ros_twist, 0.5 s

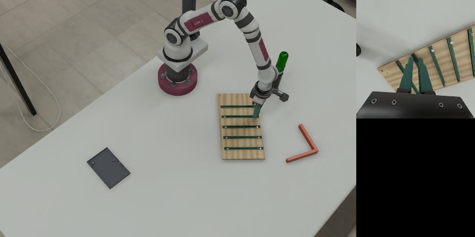R 365 80 43, 0 0 -100, 27 -96 0, 11. Camera 769 -769 1345, -39 39 -83, 71 71 0

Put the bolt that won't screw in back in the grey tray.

twist: {linear: {x: 0.006, y: 0.002, z: -0.006}, angular: {x: 0.00, y: 0.00, z: 0.00}}
gripper: {position: 0.011}
